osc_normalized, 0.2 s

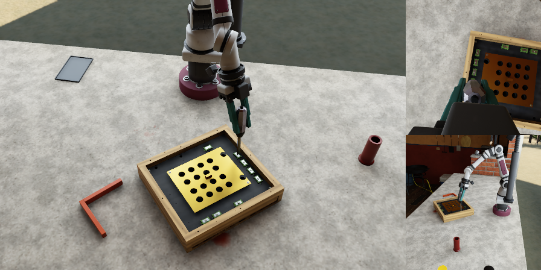R 363 164 179, 23 25 -94, 70 -71 -2, 29. Camera 1135 169 966, -67 -10 -73, -15 99 0

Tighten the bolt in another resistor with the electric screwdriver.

[0.000, -0.001, -0.011, 0.000, 0.000, 0.000, 1.00]
